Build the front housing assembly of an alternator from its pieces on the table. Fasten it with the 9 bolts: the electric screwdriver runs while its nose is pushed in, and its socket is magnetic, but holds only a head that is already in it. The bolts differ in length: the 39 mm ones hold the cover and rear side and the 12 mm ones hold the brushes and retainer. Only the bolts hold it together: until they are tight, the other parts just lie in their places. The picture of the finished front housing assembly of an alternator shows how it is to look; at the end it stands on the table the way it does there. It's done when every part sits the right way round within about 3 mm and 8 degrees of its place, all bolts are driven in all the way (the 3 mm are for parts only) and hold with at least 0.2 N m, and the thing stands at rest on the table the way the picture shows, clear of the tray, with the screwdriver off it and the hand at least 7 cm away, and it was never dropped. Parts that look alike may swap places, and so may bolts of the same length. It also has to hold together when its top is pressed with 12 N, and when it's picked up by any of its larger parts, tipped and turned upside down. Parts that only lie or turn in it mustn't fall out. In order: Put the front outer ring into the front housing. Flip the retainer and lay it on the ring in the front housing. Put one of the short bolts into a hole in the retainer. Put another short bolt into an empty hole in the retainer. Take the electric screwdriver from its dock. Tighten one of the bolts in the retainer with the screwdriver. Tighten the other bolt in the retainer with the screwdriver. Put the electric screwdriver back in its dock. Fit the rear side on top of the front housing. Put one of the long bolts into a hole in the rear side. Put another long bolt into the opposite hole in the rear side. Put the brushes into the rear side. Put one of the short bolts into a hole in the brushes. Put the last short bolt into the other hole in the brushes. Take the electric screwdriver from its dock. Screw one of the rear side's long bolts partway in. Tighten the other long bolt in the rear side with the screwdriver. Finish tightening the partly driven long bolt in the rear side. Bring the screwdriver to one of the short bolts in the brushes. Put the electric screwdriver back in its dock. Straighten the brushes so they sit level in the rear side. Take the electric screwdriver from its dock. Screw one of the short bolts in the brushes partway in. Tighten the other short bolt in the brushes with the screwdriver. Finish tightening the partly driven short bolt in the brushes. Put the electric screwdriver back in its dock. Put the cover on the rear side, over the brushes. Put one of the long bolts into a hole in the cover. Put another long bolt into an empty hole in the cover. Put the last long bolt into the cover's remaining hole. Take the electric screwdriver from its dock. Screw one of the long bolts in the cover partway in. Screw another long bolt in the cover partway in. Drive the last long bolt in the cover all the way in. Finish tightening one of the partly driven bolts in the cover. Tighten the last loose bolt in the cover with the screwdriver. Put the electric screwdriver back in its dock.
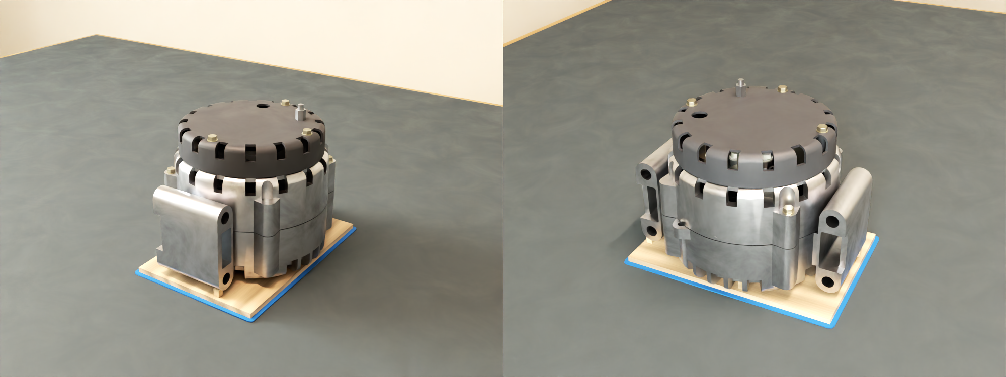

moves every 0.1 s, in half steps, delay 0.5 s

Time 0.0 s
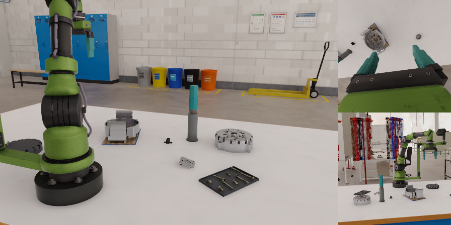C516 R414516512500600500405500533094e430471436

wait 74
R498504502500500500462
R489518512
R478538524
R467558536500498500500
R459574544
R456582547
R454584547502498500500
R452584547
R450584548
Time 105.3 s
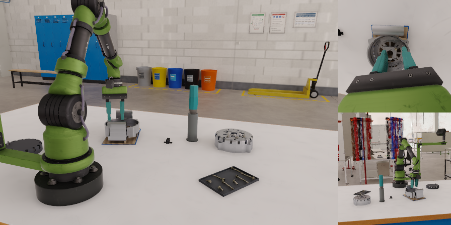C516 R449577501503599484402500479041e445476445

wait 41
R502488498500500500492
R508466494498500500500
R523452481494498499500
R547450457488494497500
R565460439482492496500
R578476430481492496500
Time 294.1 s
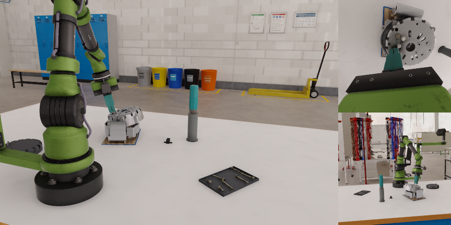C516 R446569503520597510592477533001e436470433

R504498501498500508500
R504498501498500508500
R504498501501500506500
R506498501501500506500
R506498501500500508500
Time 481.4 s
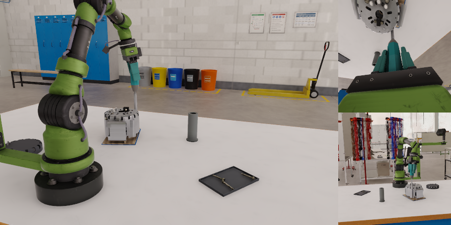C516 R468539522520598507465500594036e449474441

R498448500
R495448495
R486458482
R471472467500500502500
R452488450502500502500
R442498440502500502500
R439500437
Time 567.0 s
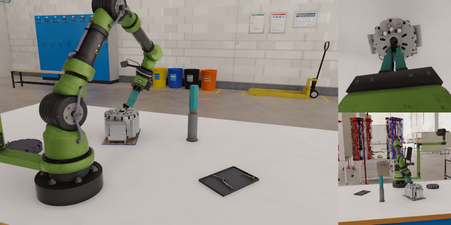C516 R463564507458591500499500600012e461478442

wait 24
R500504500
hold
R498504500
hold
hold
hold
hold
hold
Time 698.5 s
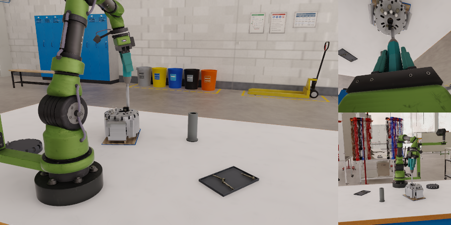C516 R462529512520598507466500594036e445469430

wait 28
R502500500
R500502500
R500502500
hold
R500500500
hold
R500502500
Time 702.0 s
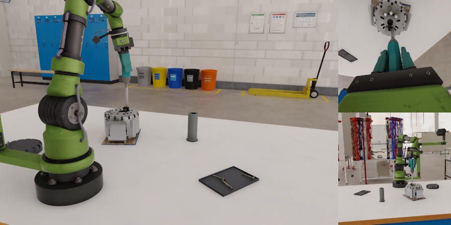C516 R461530512520598507466500594036e445469430

hold
R500502500
hold
hold
hold
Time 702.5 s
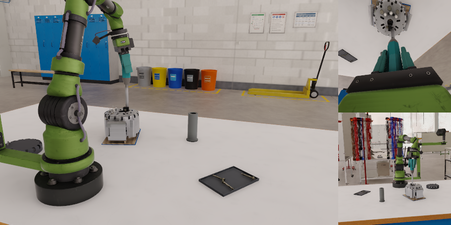C516 R461531512520598507466500594036e445469430

hold
hold
hold
hold
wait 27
R500500500
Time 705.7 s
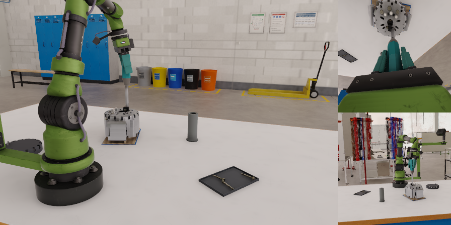C516 R461531512520598507466500594036e445469430

R498502500
R498504500
hold
R500504500
hold
R502504500
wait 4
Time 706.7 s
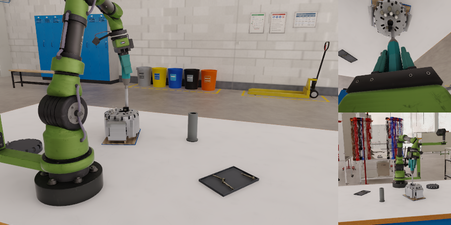C516 R461531512520598507466500594036e445469430

hold
hold
hold
R500506500
R500508500
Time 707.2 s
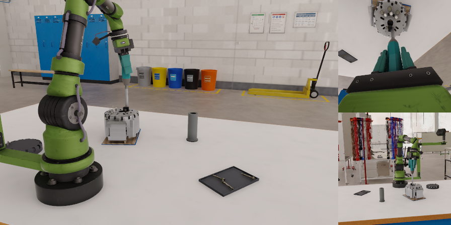C516 R461531512520598507466500594036e445469430

R500510500
R500510500
hold
R500508500
hold
hold
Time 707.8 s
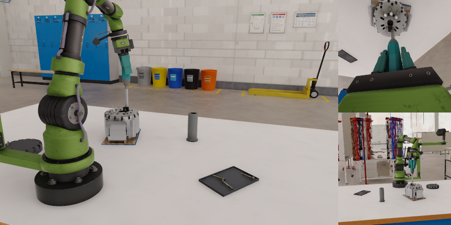C516 R461532512520598507466500594036e445469430

hold
hold
hold
hold
hold
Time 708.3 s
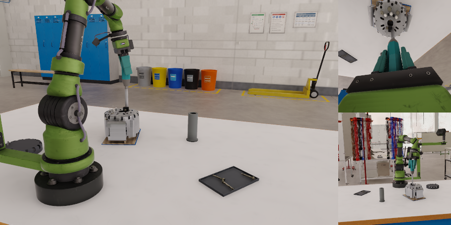C516 R461532512520598507466500594036e445469430

hold
hold
hold
hold
hold
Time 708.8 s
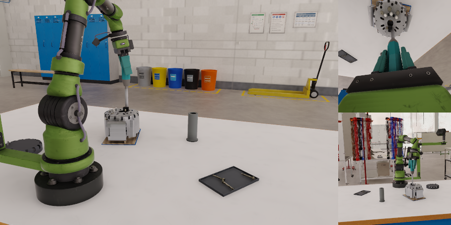C516 R461532512520598507466500594036e445469430

R500502500
R500498498
hold
hold
hold
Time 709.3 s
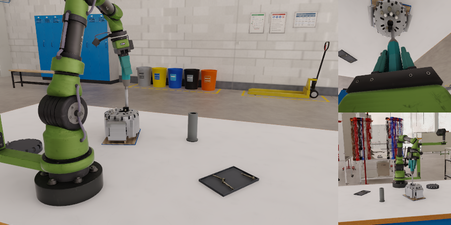C516 R461532512520598507466500594036e445469430

hold
hold
hold
hold
hold
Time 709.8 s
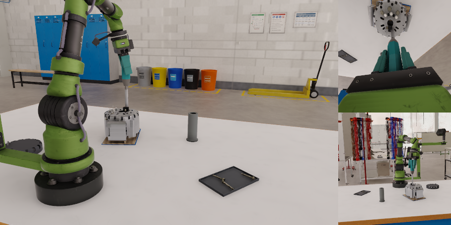C516 R461532511520598508466500594036e445469430

hold
hold
hold
hold
hold
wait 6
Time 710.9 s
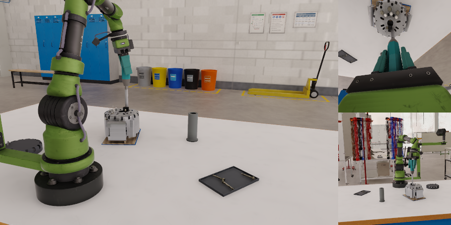C516 R461532511520598508466500594036e445469430

hold
hold
hold
hold
hold
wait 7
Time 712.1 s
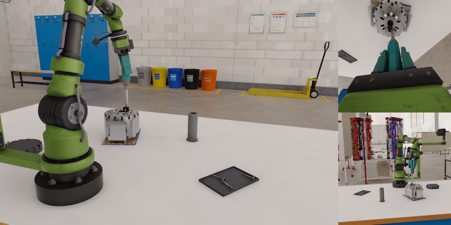C516 R461532511520598508466500594036e445469430

hold
hold
hold
hold
hold
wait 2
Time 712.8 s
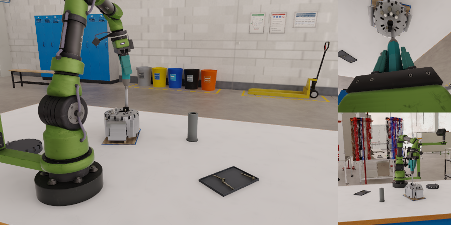C516 R461532511520598508466500594036e445469430

R500498500
R500492500
R500488500
R500484500
R498482500
R493478496
R482482490
R471492481
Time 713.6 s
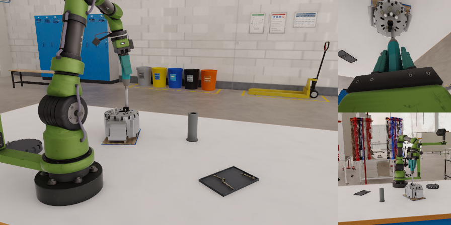C516 R461532511520598507466500594036e445469430

R473502482
R484510490
R493516496
R498518500
R500516500
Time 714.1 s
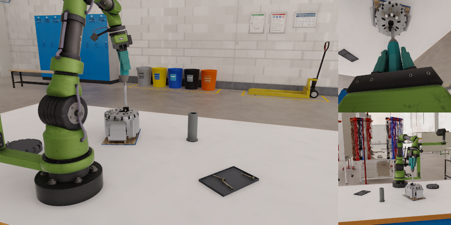C516 R459527510520598507466500594036e444469429

R502510500
R502504500
R502500500
R502500500
hold
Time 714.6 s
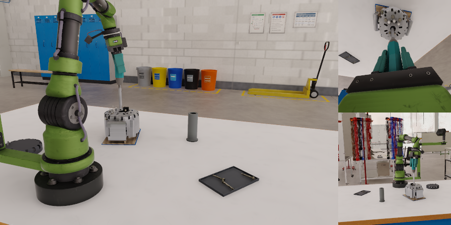C516 R455531508520598507466500594036e442468426

hold
hold
hold
hold
hold
hold
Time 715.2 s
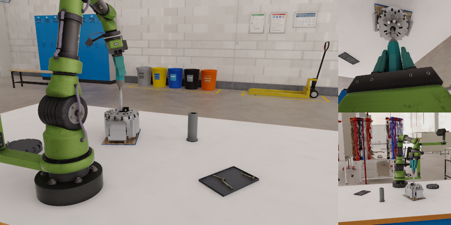C516 R456533508520598507466500594036e443468427

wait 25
R502498500
hold
R502498498
hold
hold
hold
hold
hold
hold
hold
hold
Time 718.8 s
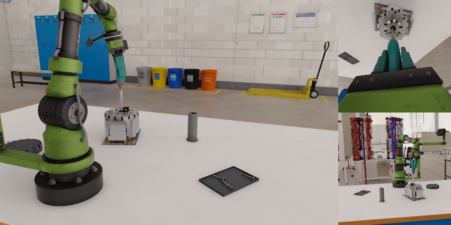C516 R456532508520598507466500594036e443468426

hold
hold
hold
hold
hold
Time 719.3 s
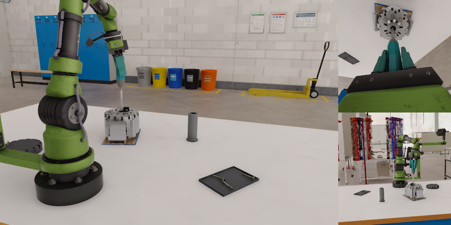C516 R456532508520598507466500594036e443468426

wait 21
R498498500
R496496499
R496486499
R498476500
R504474501
R512478501
R529488498
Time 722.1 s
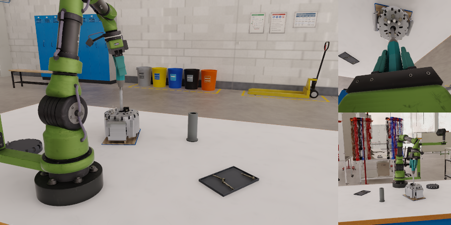C516 R456532508520598507466500594036e443468426

R544496498
R546502498
R535504500
R520510501
R506516501
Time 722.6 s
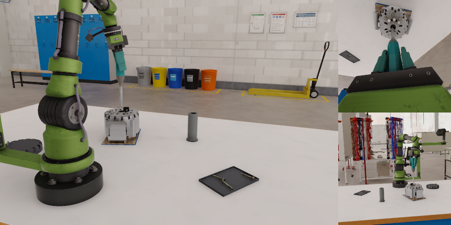C516 R457528508520598507466500594036e442468426

R498518500
R496514499
hold
R498502502
R498500502
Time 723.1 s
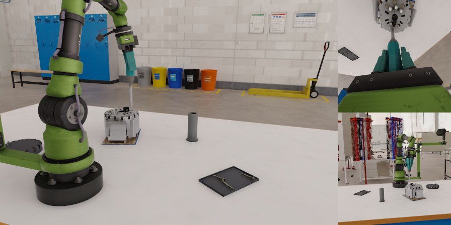C516 R466529508520598507466500594036e444468426

hold
R498498500
hold
hold
hold
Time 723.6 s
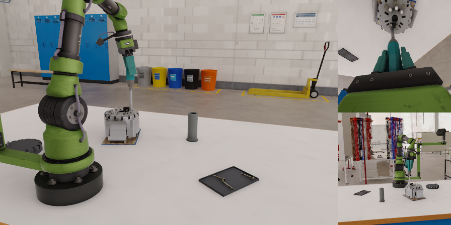C516 R466532508520598507466500594036e444468427

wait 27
R498498500
hold
hold
hold
hold
hold
hold
hold
hold
hold
hold
hold
hold
hold
hold
hold
hold
hold
hold
hold
hold
hold
hold
hold
hold
hold
R498498500
hold
hold
hold
hold
hold
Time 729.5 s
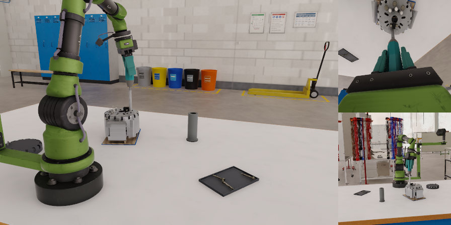C516 R465532508520598507466500594036e444468427

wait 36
R502496500
R503494497
R504492493
R500490490
R497486487
R494488490
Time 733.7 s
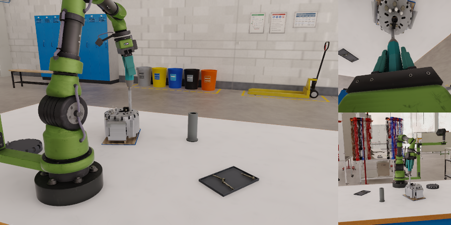C516 R465532508520598507466500594036e444468427

R489492495
R488496499
hold
hold
hold
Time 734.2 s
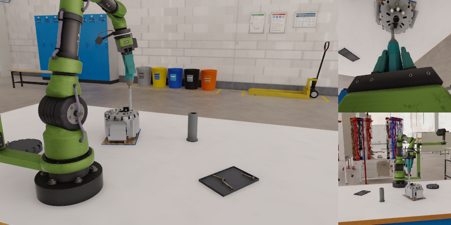C516 R465530505520598507466500594036e443468425

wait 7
R498500500
R494500501
R490500500
R490500500
R492500500
R494500501
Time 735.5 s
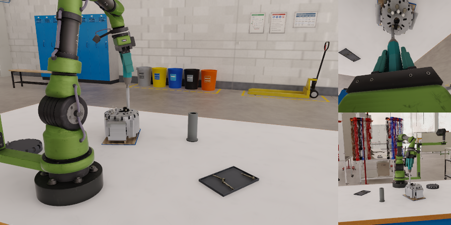C516 R464529505520598507466500594036e443467424

hold
hold
hold
hold
hold
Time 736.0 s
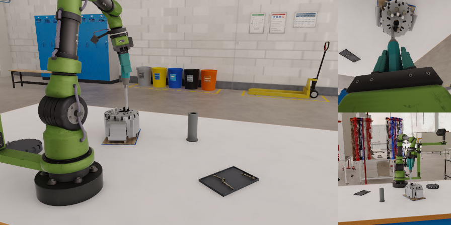C516 R461530505520598507466500594036e442467424

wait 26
R500498502
hold
hold
hold
R502498500
hold
hold
hold
hold
R498500500
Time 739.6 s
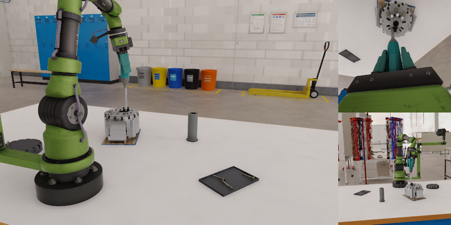C516 R461530505520598507466500594036e442467424

hold
R498500500
R500502500
R500502500
hold
R498502500
hold
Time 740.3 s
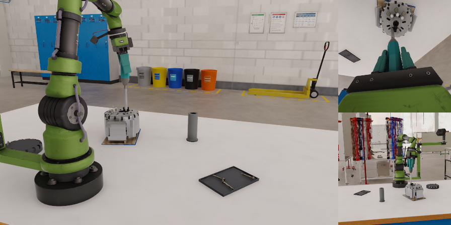C516 R461530505520598507466500594036e442467424

hold
hold
hold
hold
hold
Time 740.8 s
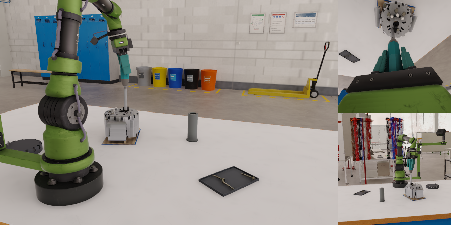C516 R461531505520598508466500594036e442467424

hold
hold
R500500500
hold
R502500500
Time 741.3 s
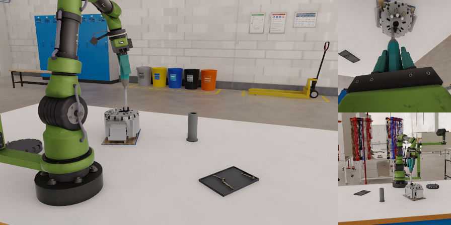C516 R461531505520598508466500594036e442467424

hold
R500502500
hold
R500504500
hold
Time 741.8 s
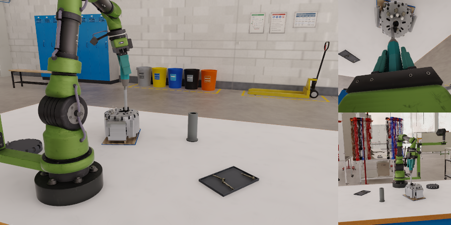C516 R461531505520598508466500594036e442467424

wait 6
R500504500
R500506500
hold
R500508500
hold
R500508500
R500508500
hold
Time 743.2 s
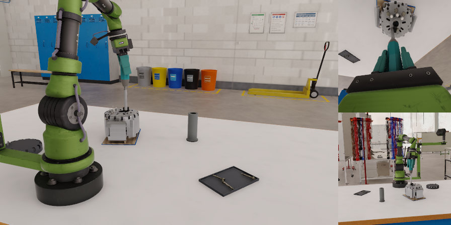C516 R461531506520598507466500594036e443468424

hold
hold
hold
hold
hold
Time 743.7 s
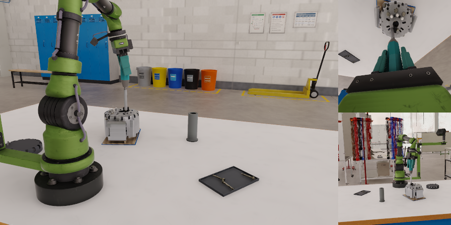C516 R461532506520598507466500594036e443468425

hold
hold
hold
hold
hold
